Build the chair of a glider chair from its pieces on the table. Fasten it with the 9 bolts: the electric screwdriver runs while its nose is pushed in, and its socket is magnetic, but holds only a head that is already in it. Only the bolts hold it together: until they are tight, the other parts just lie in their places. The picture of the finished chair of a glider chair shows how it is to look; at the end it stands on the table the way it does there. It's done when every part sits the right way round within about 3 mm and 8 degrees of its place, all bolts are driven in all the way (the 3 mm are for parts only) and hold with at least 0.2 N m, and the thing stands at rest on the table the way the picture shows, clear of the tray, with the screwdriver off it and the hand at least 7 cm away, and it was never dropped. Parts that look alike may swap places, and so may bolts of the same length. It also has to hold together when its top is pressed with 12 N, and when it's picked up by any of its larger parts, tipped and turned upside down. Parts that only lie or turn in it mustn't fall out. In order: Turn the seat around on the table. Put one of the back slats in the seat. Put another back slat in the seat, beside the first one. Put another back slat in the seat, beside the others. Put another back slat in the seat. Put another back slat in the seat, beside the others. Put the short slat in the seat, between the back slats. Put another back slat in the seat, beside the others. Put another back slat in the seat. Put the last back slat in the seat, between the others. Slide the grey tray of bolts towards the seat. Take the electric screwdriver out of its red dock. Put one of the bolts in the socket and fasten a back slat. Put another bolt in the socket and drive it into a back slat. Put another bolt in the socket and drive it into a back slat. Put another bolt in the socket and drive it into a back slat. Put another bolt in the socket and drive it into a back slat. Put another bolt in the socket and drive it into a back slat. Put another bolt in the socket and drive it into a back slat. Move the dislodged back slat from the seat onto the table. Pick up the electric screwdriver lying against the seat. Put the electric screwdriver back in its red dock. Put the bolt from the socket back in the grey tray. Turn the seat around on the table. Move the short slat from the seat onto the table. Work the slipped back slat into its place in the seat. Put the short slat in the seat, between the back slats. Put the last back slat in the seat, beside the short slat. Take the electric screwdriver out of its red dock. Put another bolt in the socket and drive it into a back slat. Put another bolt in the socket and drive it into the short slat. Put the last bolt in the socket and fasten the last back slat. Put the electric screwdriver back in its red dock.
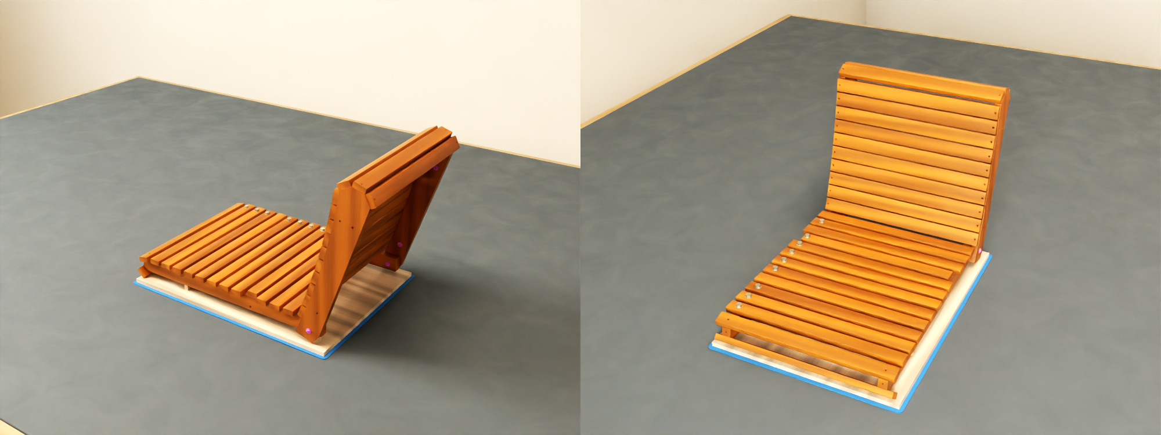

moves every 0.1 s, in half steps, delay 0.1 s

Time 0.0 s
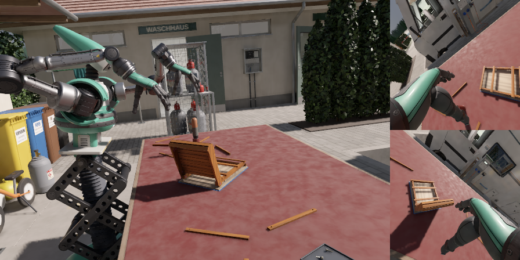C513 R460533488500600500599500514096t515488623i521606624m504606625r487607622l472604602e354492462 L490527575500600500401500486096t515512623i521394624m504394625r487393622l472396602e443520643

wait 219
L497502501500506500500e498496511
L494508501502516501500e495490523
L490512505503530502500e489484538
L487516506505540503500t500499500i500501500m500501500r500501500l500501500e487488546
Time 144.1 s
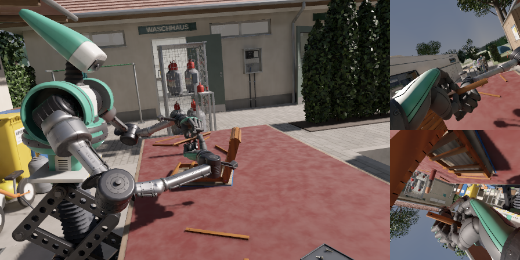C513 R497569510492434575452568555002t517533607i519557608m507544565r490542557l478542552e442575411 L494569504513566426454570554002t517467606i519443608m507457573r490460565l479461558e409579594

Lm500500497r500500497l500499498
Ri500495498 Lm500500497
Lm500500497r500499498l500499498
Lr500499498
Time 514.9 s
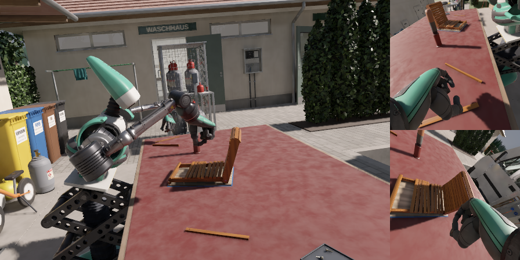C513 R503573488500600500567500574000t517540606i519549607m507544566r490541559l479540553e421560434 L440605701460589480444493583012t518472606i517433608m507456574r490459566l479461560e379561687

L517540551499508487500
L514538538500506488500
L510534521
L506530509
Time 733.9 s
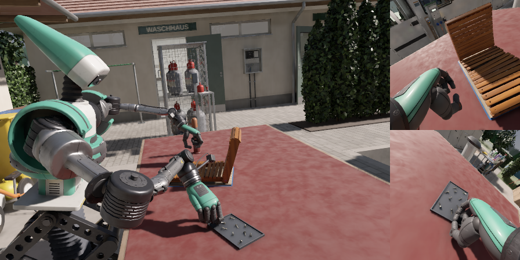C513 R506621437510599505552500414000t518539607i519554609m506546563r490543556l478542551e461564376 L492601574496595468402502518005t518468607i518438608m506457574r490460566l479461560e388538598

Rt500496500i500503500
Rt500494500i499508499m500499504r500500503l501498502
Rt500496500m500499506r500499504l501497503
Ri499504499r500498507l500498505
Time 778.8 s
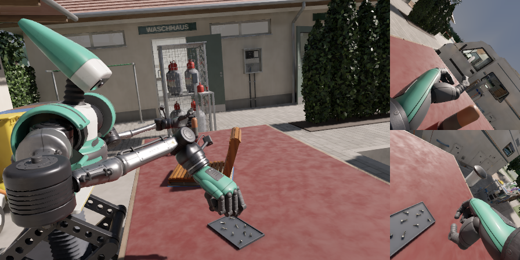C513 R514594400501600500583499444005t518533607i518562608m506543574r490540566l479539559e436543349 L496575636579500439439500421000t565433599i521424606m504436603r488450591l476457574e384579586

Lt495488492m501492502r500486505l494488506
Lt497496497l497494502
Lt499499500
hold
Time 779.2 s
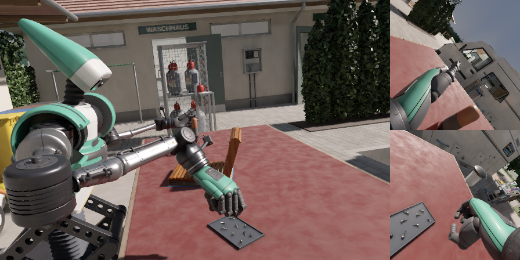C513 R514594400501600500583499444005t518533607i518562608m506543574r490540566l479539559e436543349 L496575636579500439439500421000t565405579i523420605m505416611r487422606l469434590e384579586

hold
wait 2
L502500497
L511500479
L523502458
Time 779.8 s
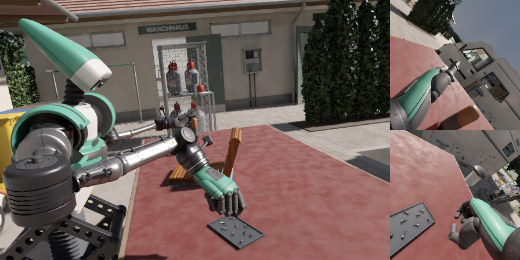C513 R514594400501600500583499444005t518533607i518562608m506543574r490540566l479539559e436543349 L496575636579500439439500421000t565404580i524420605m505416611r487422606l468432591e384579586

L532502437
L534502426498500499500
L532500430e484508492
L526500438
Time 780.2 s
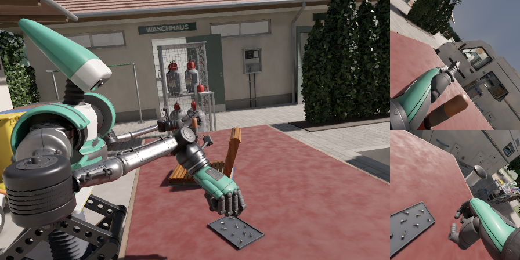C513 R514594400501600500583499444005t518533607i518562608m506543574r490540566l479539559e436543349 L502576623579499439439500421000t565404580i524420605m505416611r487422606l468432591e382582584

L521498454
L515500462
L507498471
L498500475
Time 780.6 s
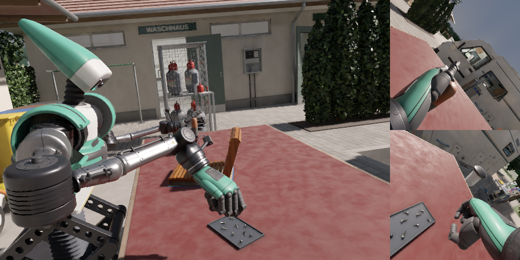C513 R514594400501600500583499444005t518533607i518562608m506543574r490540566l479539559e436543349 L506575614579499439439500421000t565404580i524420605m505416611r487422606l468432591e380582583

L489500481
L482500484t500501500
hold
L493498496
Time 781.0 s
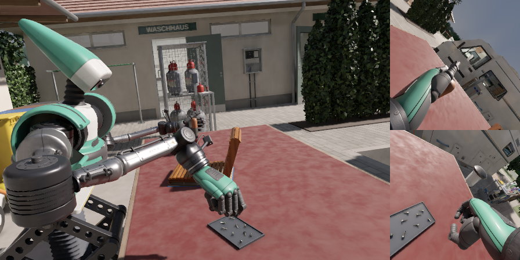C513 R513593400501600500583499444005t518533607i518562608m506543574r490540566l479539559e436543349 L504576610579499439439500421000t564404580i524420605m505416611r487422606l468432591e376582582

hold
Li499512493m500515492r500513492l502510493
hold
Li499512492m500514492r500513492l501504498
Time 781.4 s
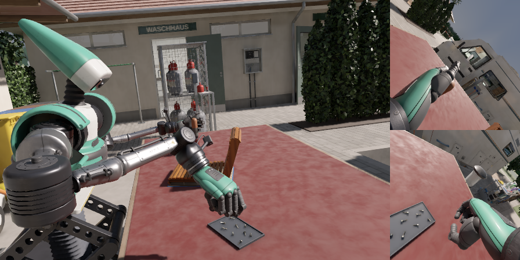C513 R514594400501600500583499444005t518533607i518562608m506543574r490540566l479539559e436543348 L504575610579499439439500421000t565405580i523427602m505424607r487429602l469437587e376582582

Lt500499500i500510491m500511490r501511490l499496503
Li500509491m500510490r501509490
Li500508490m500509489r500508489
Li500506490m500507489r500506489
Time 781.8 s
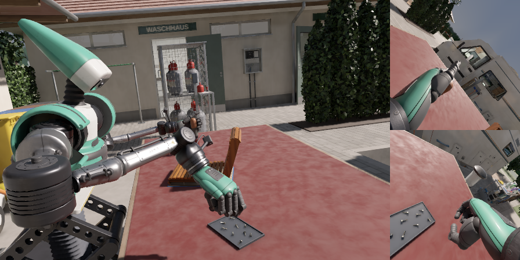C513 R513593400501600500583499444005t518533607i518562608m506543574r490540566l479539559e436543348 L503575610579499439439500421000t566405580i523440590m505439595r488443590l469435589e376583582

Li500506490m500506489r500500501
Li499499502m500507488
Li499501499m500500499r500501499l501503497
Lm500501499r500501498l501504497
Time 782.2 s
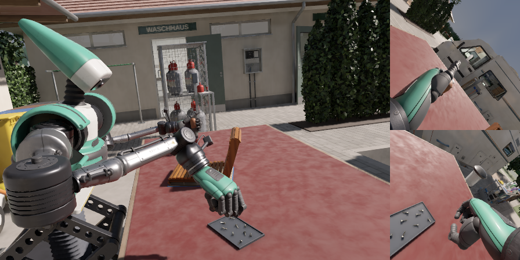C513 R514594400501600500583499444005t518533607i518562608m506543574r490540566l479539559e436543348 L504575610579499439439500421000t566404579i522443587m505445586r488444589l468435589e376582582

Lm500501498
Lr501502497l500503498
Li501502497m500502497l500504498
Ll500503498
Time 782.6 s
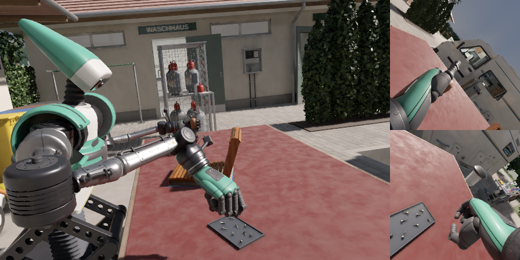C513 R514594400501600500583499444005t518533607i518562608m506543574r490540566l479539559e436543348 L504575610579499439439500421000t566404579i522443586m505445587r488446587l469439586e376583582

Lm500502497r499502497l501503498
hold
Lm500502497
Li499501497
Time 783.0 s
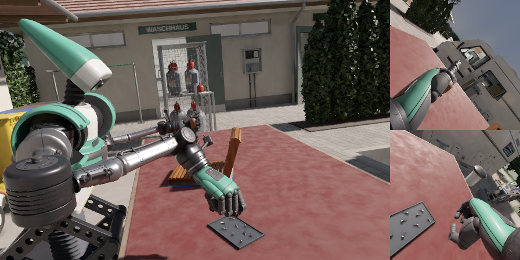C513 R514594400501600500583499444005t518533607i518562608m506543574r490540566l479539559e436543348 L504575610579499439439501421000t566405579i523444586m505446586r488447586l470440585e376583582

hold
Lm500502497
Lr500502497
Li499502497
L502502501
L509500501
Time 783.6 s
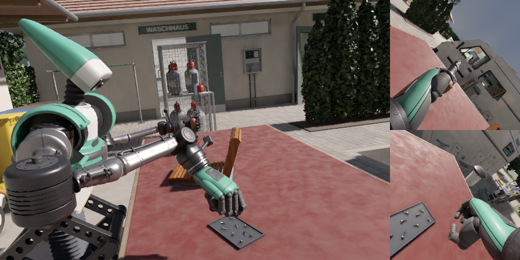C513 R514594400501600500583499444005t518533607i518562608m506543574r490540566l479539559e436543348 L504575610579499439439501421000t566405579i523445585m505446586r488448586l470441585e376583582

L512496500m500502497
L508490498r500502497l500501499
L503478499m500501497l500501499
L500460500i500502497m500501497
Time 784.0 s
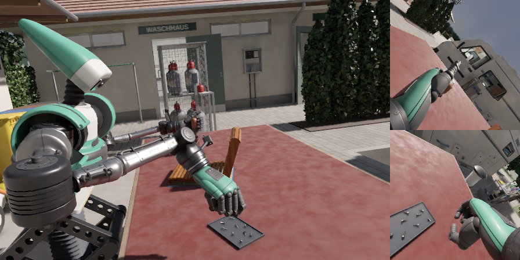C513 R514594400501600500583499444005t518533607i518562608m506543574r490540566l479539559e436543349 L506575610579499439439500421000t566405579i522445585m505447585r488449585l470442584e377582583

L498440499r500501498l500501499
L498428499502500501500l500501499e486442532
L500420500m500501497r500501497
L501420498l500501499
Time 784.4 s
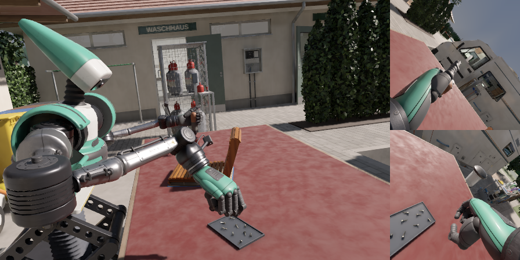C513 R514593400501600500583499444005t518533607i518562608m506543574r490540566l479539559e436543348 L506565610579499439439500421000t566405579i522446585m505448585r488450584l470443583e376575587

L501428498r500501497l500501499
L501442498502500501500i500502497m500501497
L499460497r500501497l500501499
hold
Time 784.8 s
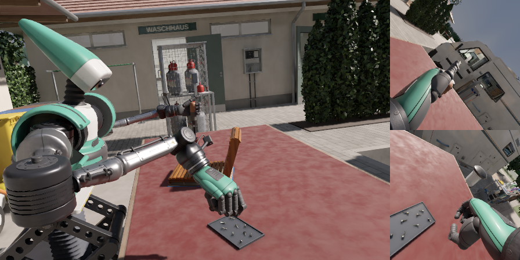C513 R514594400501600500583499444005t518533607i518562608m506543574r490540566l479539559e436543348 L506551610579499439439500421000t567405579i522446585m505448584r488451583l470444582e374565592

Lm500501497r500501497l500501499
Li500502496
Lr500501497l500501499
L500498500m500501497
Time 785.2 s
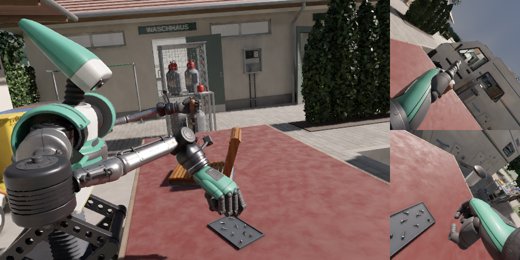C513 R514594400501600500583499444005t518533607i518562608m506543574r490540566l479539559e436543348 L506549610579499439439500421000t567405579i522447584m505449584r488452583l470444581e374563592

Lr500501497
Lm500501497l500501499
hold
Lr500501497
Lm500501497
hold
Lr500501497
hold
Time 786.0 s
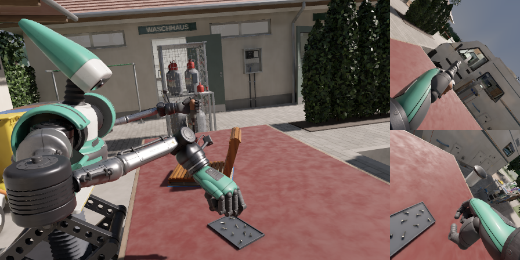C513 R514594400501600500583499444005t518533607i518562608m506543574r490540566l479539559e436543348 L506549610579499439439500421000t567405579i522448584m505450584r488453582l470445581e374563592

hold
hold
Lr500501497
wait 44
R501502503502496501500 L500496500
R503506509504486501500 L499492502
R508512517508476498500 L499488502
R512516525509464497500 L498486499
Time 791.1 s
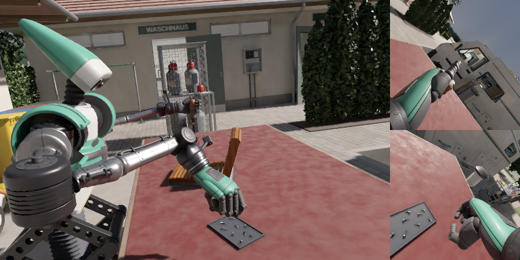C513 R514594401501600501585500448005t518533607i518562608m506543574r490540566l479539559e436543348 L506548610579499439439500421000t567405579i522448584m505450584r488453582l470445581e374563592

R516522530514456497500i500499499 L499484497
R521526538517446497500t500503498i501496498r500500499 L498484499
R523530541519440496500t500507496i501493496m500500497r500500497l500501498 L500484500
R524532544519438496500t501510494i502490495l501500497 L500486500
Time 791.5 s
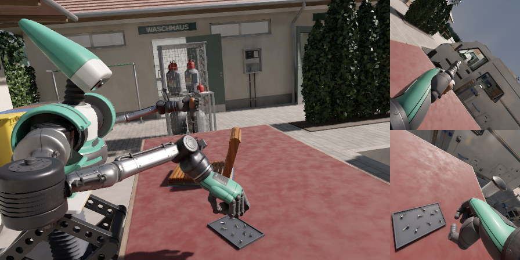C513 R517598407501600510597502474004t518533607i518561607m506543574r490540566l479539559e433543347 L506546610579499439439500421000t567405579i522448584m505450584r488453582l470445581e374561593

R523532541519438496500t501509496m500500497r500500497l501500497 L500486500
R523530539519442496500m500500497r500500497l501501498 L500488500
R522526536518446495500t500504499i500497500m500500497r500500497l500500498 L498488499
R521524533515452495500t499495503i499505504m500499503r500501503l500500503 L498490499
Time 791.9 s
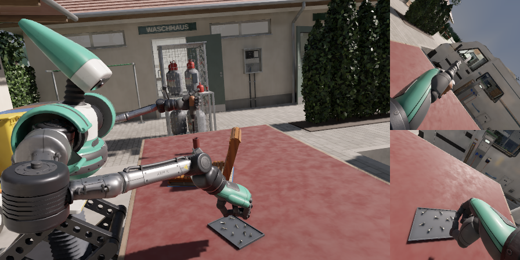C513 R522605417496598521599501517000t518541603i520553604m507543570r490540562l479539556e435545348 L506543610579499439439500421000t567405579i522448584m505450584r488453582l470445581e374560593

R518524531514460497500t499494503l500499504 L498492499
R515528524512468496500 L500494500
R511532517508476498500m500501502r500500502
R505532508
